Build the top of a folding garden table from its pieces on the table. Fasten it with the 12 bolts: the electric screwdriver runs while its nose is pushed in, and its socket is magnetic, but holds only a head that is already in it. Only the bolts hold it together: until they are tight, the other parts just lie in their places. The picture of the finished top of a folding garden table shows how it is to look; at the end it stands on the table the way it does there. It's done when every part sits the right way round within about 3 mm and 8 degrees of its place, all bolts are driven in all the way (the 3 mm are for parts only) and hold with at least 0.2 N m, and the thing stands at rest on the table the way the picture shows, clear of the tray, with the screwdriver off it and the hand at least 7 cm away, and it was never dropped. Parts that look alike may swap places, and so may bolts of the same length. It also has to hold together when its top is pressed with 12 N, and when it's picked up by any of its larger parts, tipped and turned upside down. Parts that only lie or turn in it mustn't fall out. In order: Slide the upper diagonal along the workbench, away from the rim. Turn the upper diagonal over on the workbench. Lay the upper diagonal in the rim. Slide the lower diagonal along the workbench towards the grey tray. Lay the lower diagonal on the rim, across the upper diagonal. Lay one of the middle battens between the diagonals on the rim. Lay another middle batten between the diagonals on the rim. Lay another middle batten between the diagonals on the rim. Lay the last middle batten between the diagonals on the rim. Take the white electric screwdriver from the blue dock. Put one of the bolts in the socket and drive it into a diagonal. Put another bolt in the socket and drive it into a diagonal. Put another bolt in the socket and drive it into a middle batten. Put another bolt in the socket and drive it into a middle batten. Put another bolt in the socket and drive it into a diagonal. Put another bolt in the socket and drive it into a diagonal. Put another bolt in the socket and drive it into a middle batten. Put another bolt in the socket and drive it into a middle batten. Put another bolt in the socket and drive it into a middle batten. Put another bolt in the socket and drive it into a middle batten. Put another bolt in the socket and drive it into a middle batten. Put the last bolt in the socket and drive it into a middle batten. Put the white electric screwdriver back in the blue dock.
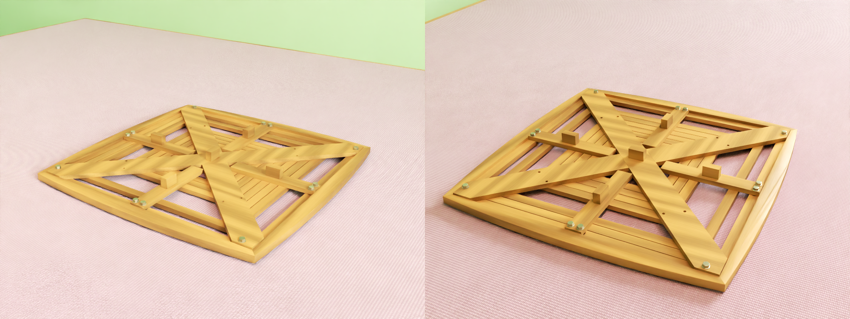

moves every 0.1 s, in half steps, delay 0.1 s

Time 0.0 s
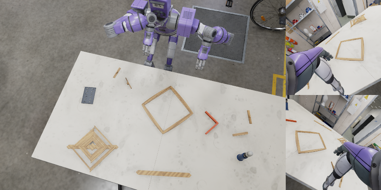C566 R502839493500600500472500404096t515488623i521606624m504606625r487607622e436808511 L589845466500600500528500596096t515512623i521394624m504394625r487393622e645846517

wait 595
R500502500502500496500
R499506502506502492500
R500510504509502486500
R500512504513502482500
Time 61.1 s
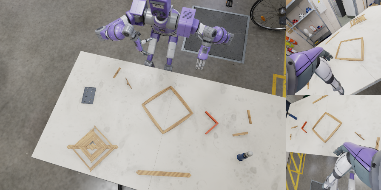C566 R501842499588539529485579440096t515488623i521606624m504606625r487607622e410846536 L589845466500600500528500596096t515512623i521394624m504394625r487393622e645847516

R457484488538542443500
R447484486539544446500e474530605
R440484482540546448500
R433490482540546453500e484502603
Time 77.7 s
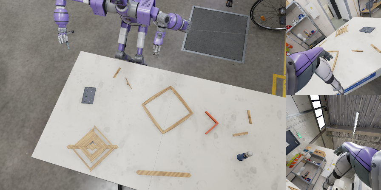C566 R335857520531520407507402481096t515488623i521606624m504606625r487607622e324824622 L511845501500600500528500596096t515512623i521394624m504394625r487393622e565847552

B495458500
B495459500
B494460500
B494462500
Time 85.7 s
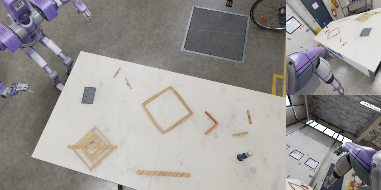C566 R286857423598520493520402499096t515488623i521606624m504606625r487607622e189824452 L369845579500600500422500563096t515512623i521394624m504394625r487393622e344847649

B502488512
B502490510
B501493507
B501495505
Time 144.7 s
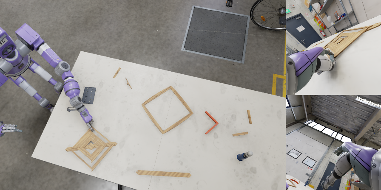C566 R279857350598520497520402500096t515488623i521606624m504606625r487607622e181824377 L382921376515597481441524577000t532422595i529389621m506460564r490462559e332871473

L500500500
hold
hold
Li500502501
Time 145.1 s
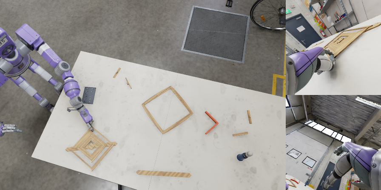C566 R279857350598520497520402500096t515488623i521606624m504606625r487607622e181824377 L382921376515597480441525577000t532422595i529389621m506460564r490462559e332871473

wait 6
L497502501i500502501
L490502502
L484502506
L479504508
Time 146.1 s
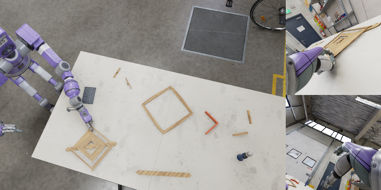C566 R279857350598520497520402500096t515488623i521606624m504606625r487607622e181824377 L380921376515597480441525577000t532422595i529389621m506460564r490462559e332873474

L474504508
L465504508
L462504511
L459504512i501504501
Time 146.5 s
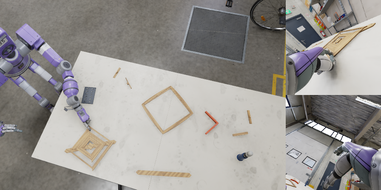C566 R279857350598520497520402500096t515488623i521606624m504606625r487607622e181824377 L374922378515597480441525577000t532422595i528388621m506460564r490462559e332878479

L457504511502500501500
L456504512i501505501
L459504512i501506502
L459504512
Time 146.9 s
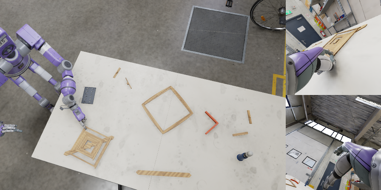C566 R279857350598520497520402500096t515488623i521606624m504606625r487607622e181824377 L367922380515597480441525576000t532422595i528388620m506460564r490462559e332882482

L456504512
L458504513i501506502
L459504512i501507502
L457504511
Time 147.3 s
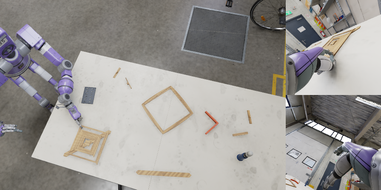C566 R279857350598520497520402500096t515488623i521606624m504606625r487607622e181824377 L358922383515597480440525576000t532422595i529389621m506460564r490462559e330887487

L457506511
L456506512i500507502
L456506512i500507503
L456506512i500508503
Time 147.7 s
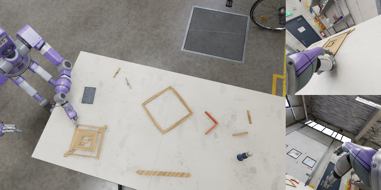C566 R279857350598520497520402500096t515488623i521606624m504606625r487607622e181824377 L349922386515597480440525576000t532422595i529390621m506460564r490462559e327891489

L459506512
L459506512
L456506512
L456506512
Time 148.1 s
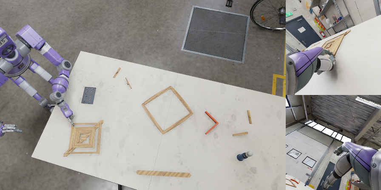C566 R279857350598520497520402500096t515488623i521606624m504606625r487607622e181824377 L342922388516597480440525576000t532422595i529389621m506460564r490462559e325893491

L455506512
L455506512
L455506512
L457506511i501509503
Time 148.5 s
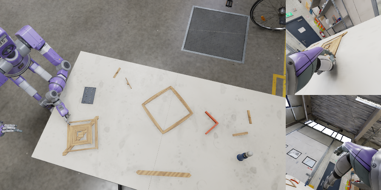C566 R279857350598520497520402500096t515488623i521606624m504606625r487607622e181824377 L332922390516597480440526576000t532422595i528389621m506460564r490462559e321897493

L457506511
L455506512
L455506512
L456506512
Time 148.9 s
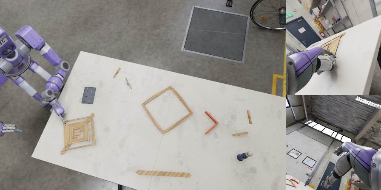C566 R279857350598520497520402500096t515488623i521606624m504606625r487607622e181824377 L325922392516597480440526576000t532422595i528390621m506460564r490462559e319899493

L456506512
L456506512
L463506509
L475506506
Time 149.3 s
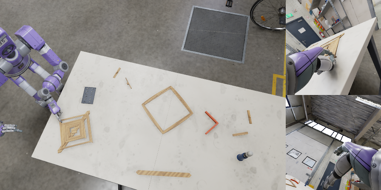C566 R279857350598520497520402500096t515488623i521606624m504606625r487607622e181824377 L316922395516597480440526576000t532422595i528390621m506460564r490462559e314902494

hold
L496506500i502509503
hold
Le326558497
hold
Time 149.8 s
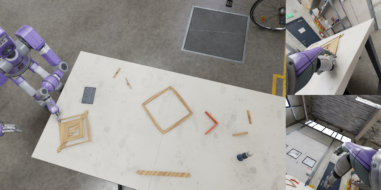C566 R279857350598520497520402500096t515488623i521606624m504606625r487607622e181824377 L316921395516597480440526576000t532422595i529392622m506460564r490462559e305906494

Li501505502
Li499505502
Li499506502
hold
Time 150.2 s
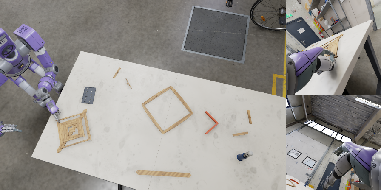C566 R278857350598520497520402500096t515488623i521606624m504606625r487607622e180824377 L315921395515597479441525576000t532422595i532392622m506460564r490462559e292909494

hold
Li497505501
Li497504501
hold
Li496504501
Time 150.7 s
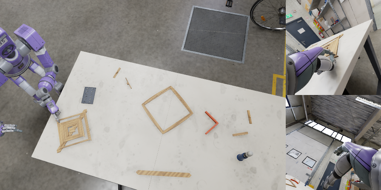C566 R279857350598520497520402500096t515488623i521606624m504606625r487607622e181824377 L315922395515597479441526577000t532422595i532391621m506460564r490462559e292909494

Li496503501
Li495503501
Li495504502
Li494504502
hold
Li495504502
hold
hold
Li496504501
Li496503501
Li497504501
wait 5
Li498504501
hold
hold
Li498504502
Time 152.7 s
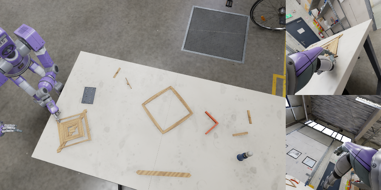C566 R279857350598520497520402500096t515488623i521606624m504606625r487607622e181824377 L315922395515597480441525577000t532422595i529390621m506460564r490462559e292909494

Li498505502
hold
Li499504502
hold
hold
hold
hold
hold
Li498503501
hold
hold
hold
Li498504501
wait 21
Li498504502
hold
hold
hold
hold
hold
hold
hold
hold
Li497504501
hold
hold
hold
hold
Li498504502
hold
hold
hold
hold
hold
Li499504501
hold
hold
hold
hold
hold
hold
hold
hold
hold
hold
hold
hold
hold
hold
hold
Li498504502
L502504501504498506500
L502502501507498514500e516492490
L501498503509500522500e531488486
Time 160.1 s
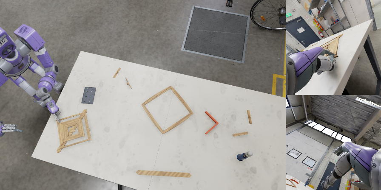C566 R279857350598520497520402500096t515488623i521606624m504606625r487607622e181824377 L314921395512597481440522576000t532422595i529390621m506460564r490462559e293909493

L499496502510500525500e539484483
L497494501511500528500i498504501e540482481
L497494501511500528500e543480480
L499494502510500525500e535484483
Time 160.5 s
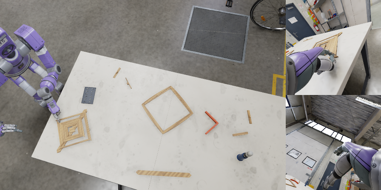C566 R279857350598520497520402500096t515488623i521606624m504606625r487607622e181824377 L313919396494599486437507578000t532422595i527388620m506460564r490462559e301906490

L501496503508500521500i500507503
L501498503507500514500i500508503e515490492
Li500509503
hold
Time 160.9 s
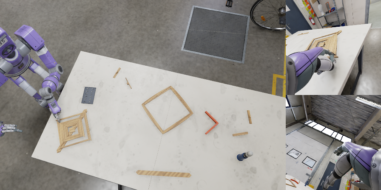C566 R279857350598520497520402500096t515488623i521606624m504606625r487607622e181824377 L313918396484598489437498577000t532422595i528387620m506460564r490462559e304904488

Li500509503
Li499510504
hold
Li499511504
Li499510503 B499500500
B498499500
B497499500
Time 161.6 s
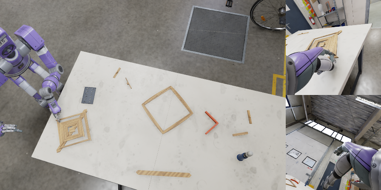C566 R278857350598520497520402500096t515488623i521606624m504606625r487607622e180824377 L313918396485598489437499577000t532422595i529389621m506460564r490462559e304904488

Li499510503 B495498500
B493498500
Li500511503 B492497500
L496506500 B491496500
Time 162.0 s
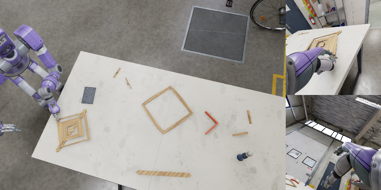C566 R276857351598520497520402500096t515488623i521606624m504606625r487607622e178824378 L311918397485598489436499577000t532422595i528390621m506460564r490462559e302904489

B490496500
B489496500
B487495500
B486495500
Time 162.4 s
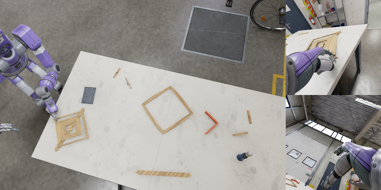C566 R271857352598520497520402500096t515488623i521606624m504606625r487607622e173824379 L306918398485598489436499577000t532422595i528390621m506460564r490462559e297904491

B485495500
B486495500
Li500508503 B485494500
Li500507502 B484494500
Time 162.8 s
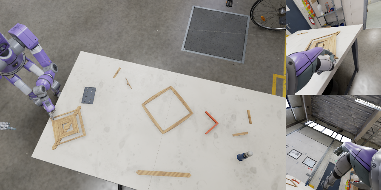C566 R265857354598520497520402500096t515488623i521606624m504606625r487607622e167824381 L300918400485598489436499577000t532422595i529393622m506460564r490462559e290904492

Li500506502 B484494500
B484494500
Li500504502 B484494500
B484494500
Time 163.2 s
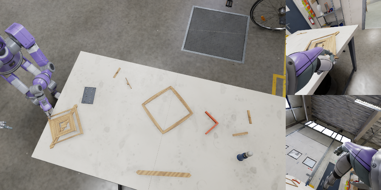C566 R259857356598520497520402500096t515488623i521606624m504606625r487607622e161824383 L294918402485598489436499577000t532422595i529393622m506460564r490462559e285904494

Li500504501 B484494500
B484494501
B485494501
B485494500
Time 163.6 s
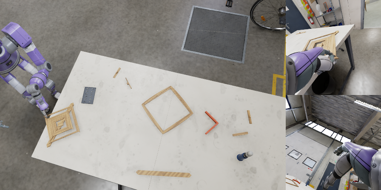C566 R251857358598520497520402500096t515488623i521606624m504606625r487607622e153824385 L286919405484598490437497577000t532422595i529395623m506460564r490462559e277904496

Li500501500 B487495500
Li500499500 B487496500
B489496500
Li500498500 B489496500
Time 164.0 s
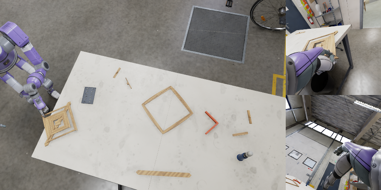C566 R246857360598520497520402500096t515488623i521606624m504606625r487607622e148824387 L280919406484598490437497577000t532422595i528393622m506460564r490462559e271904498

Li500499499 B491496500
Li500499499 B492497500
Li501499499 B493498500
B495498500
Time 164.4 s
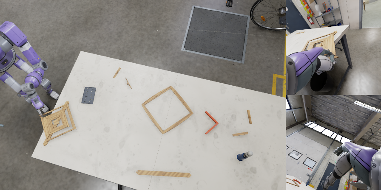C566 R242857361598520497520402500096t515488623i521606624m504606625r487607622e144824388 L277919407484598490437497577000t532422595i528390621m506460564r490462559e268904499

B496499500
hold
hold
Li500501501
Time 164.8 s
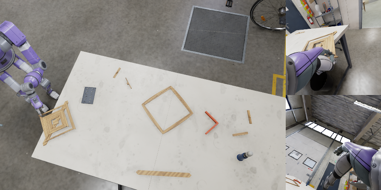C566 R241857361598520497520402500096t515488623i521606624m504606625r487607622e143824388 L276919408484598490437497577000t532422595i529390621m506460564r490462559e267904499

hold
hold
hold
hold
hold
hold
hold
Li501501500
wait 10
Li500501501
hold
hold
hold
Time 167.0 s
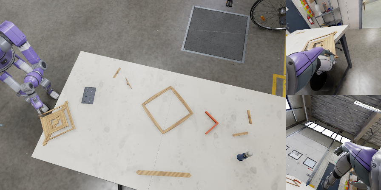C566 R241857361598520497520402500096t515488623i521606624m504606625r487607622e143824388 L276919408484598490437497577000t532422595i529390622m506460564r490462559e267904499

hold
Li500501500
hold
Li501500499
hold
hold
Li500501500
hold
Li500502501
hold
hold
hold
Li500501501
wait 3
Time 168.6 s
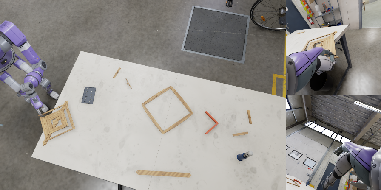C566 R241857361598520497520402500096t515488623i521606624m504606625r487607622e143824388 L276919408484598490437497577000t532422595i529391622m506460564r490462559e267904499

hold
hold
hold
hold
hold
Li500500499
hold
hold
hold
Li500500501
hold
Li500501501
hold
hold
hold
Li501500500
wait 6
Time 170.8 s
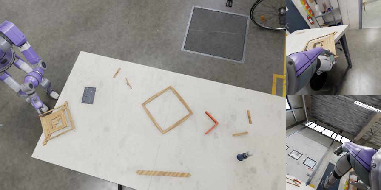C566 R241857361598520497520402500096t515488623i521606624m504606625r487607622e143824388 L276919408484598490437497577000t532422595i529390621m506460564r490462559e267904499

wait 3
Li500500499
hold
hold
Li500501500
Li501500500
hold
hold
Li500500501
hold
Li500502501
Li500501501
hold
Li500501500
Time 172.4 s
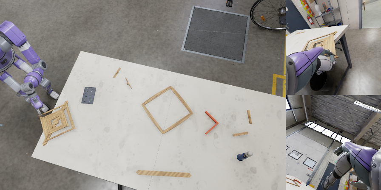C566 R241857361598520497520402500096t515488623i521606624m504606625r487607622e143824388 L276919408484598490437497577000t532422595i529390622m506460564r490462559e267904499

hold
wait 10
Li500500501
hold
hold
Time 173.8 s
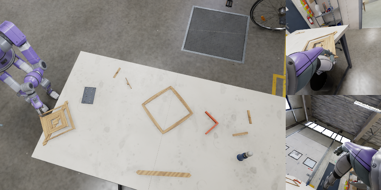C566 R241857361598520497520402500096t515488623i521606624m504606625r487607622e143824388 L276919408484598490437497577000t532422595i529390622m506460564r490462559e267904499

Li500499499
hold
hold
hold
Li501501500
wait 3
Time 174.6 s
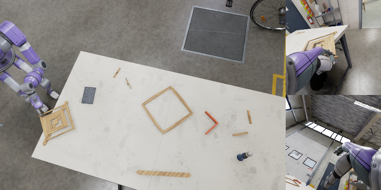C566 R241857361598520497520402500096t515488623i521606624m504606625r487607622e143824388 L276919408484598490437497577000t532422595i529390621m506460564r490462559e267904499

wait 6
Li500500501
hold
hold
hold
Li500501500
hold
hold
Li500499499
hold
Li501500500
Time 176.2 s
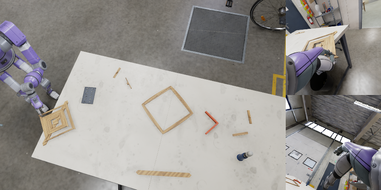C566 R241857361598520497520402500096t515488623i521606624m504606625r487607622e143824388 L276919408484598490437497577000t532422595i529390621m506460564r490462559e267904499

hold
hold
Li500501500
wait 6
Rt500504501i500496501m500496500r500496500 L497500501
Rt500510501i500490501m500490500r500490500 L495500502e505498503
Rt500511501i500488501m500488500r500488500 L489500504e511498505
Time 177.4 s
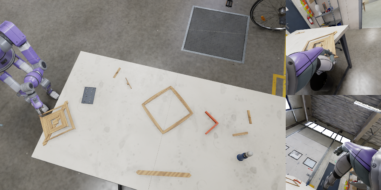C566 R241857361598520497520402500096t515490624i521603625m504604625r488604622e143824388 L275919408484598490437497577000t532422595i529390621m506460564r490462559e267903500

Rt500513500i500488500m500488500r500488500 L488500503e513498504
Rt500512500i500489500m500488500r500488500 L487500505e513498504
Rt500512500i500489500m500488500r500488500 L488500503i500502501
Rt500503500i500499500m500496500r500494500 L490496502e514494502
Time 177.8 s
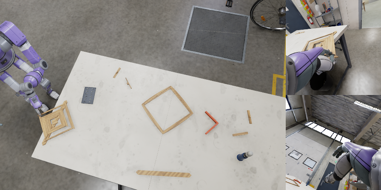C566 R241857361598520497520402500067t515506624i521587626m504588625r488588622e143824388 L273919408484598490437498577000t532422595i529389621m506460564r490462559e269903501

Rt500515499i500493500m500497500r500495500 L498492499
Rt502529495i500485498m500493499r500496500 L505488498e521488497
Rt503542489i499476496m500488498 L505486498
Rt500493501i500501500m500497500 L505480498
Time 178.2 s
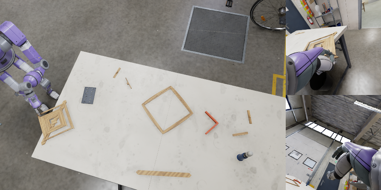C566 R241857361598520497520402500035t516528622i521574625m504580625r488581622e143824388 L273917408484598490437498577000t532422595i529391622m506460564r490462559e273901500

L503474499i500499500
L503468499e525482490
L502458501e541472488
L511454510500504500500e555468497
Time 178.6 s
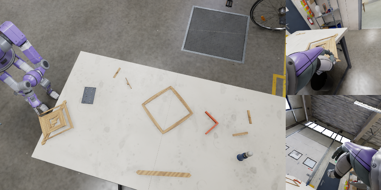C566 R241857361598520497520402500049t515516625i521579625m504579625r488580622e143824388 L273911408484598490437498577000t532422595i529390622m506460564r490462559e278898498

L527460531499512497500e570466525
R503506504 L546466553497518492500e580468556
R510526511499500497500 L554468563495522491500
R516548517500500496500 L558468570495524491500
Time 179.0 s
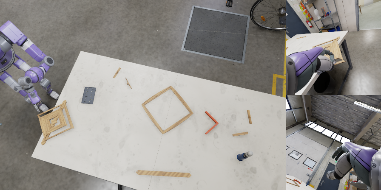C566 R242858362598520497520402500050t515515625i521579625m504580625r488580622e143827388 L280903416487599490444501583000t532422595i529390622m506460564r490462559e292891507

R523566522501500494500 L558468570496526494500
R529576527499502493500 L561466571497526492500
R531582528500502491500 L562466569495526491500
R531582528500500491500 L560468569494524493500
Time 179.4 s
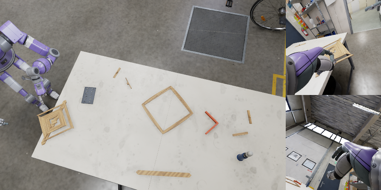C566 R247872367599515496515401500050t515514625i521579625m504580625r488580622e142850389 L293896430492599489461507592000t532422595i529390622m506460564r490462559e301888524

R532584531501500494500 L560470569494524493500
R532588531501500494500 L561468571495526491500
R532588531499502493500 L562468574495526491500e512470581
R530582530499502493500 L559468570494524493500
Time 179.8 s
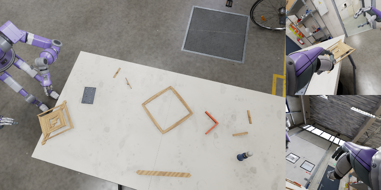C566 R254889373599509496509400500050t515514625i521579625m504580625r488580622e148873395 L305889445496599486479513597000t532422595i529390622m506460564r490462559e305881541

R530582530501500494500 L558470570494524495500
R532582526501500494500 L555470571494524493500
R533580524500500491500 L556470569494524493500
R533574524e562556527 L553472561494522495500
